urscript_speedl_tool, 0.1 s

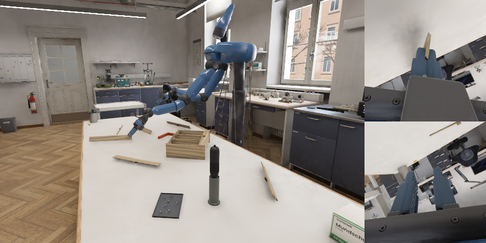R -262 311 2188, -78 48 -40, 27 -32 -91, 26. L -399 455 1527, -61 66 -44, 6 -52 -85, 4. Base. Camera 501, 0 23 97, 100 2 0

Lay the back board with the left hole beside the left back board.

speedl(in_tool([0.000, 0.000, 0.000, 0.00, 0.00, 0.00]), a=5) # right
rq_move(184) # right
speedl(in_tool([-0.076, 0.022, -0.167, -0.03, -0.17, 0.65]), a=5) # left
rq_move(255) # left
set_base([0.000, 0.000, 0.00])
